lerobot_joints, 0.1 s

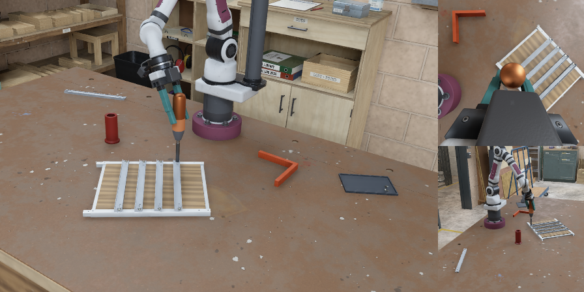R joints 14 11 132 25 55 -138, 291 47 160, 8 46 -88, 98 -18 0, 37. Camera 1260 739 690, -77 -44 -46, -52 85 6
{"j1.pos": 13.5, "j2.pos": 10.9, "j3.pos": 131.8, "j4.pos": 25.3, "j5.pos": 55.0, "j6.pos": -138.2, "grip.pos": 46}

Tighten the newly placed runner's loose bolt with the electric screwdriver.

{"j1.pos": 13.5, "j2.pos": 11.2, "j3.pos": 131.8, "j4.pos": 25.8, "j5.pos": 54.4, "j6.pos": -138.6, "grip.pos": 0}
